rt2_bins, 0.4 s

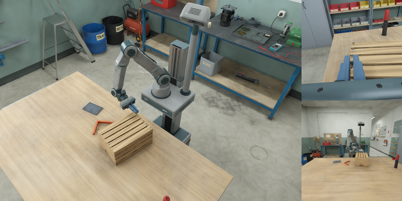R 403 49 206, 9 98 -20, 100 -9 -1, 6. Base. Camera 1187 840 1351, -56 -47 -68, -66 75 2

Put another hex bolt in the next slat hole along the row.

0 127 142 114 132 123 129 255 128 128 128
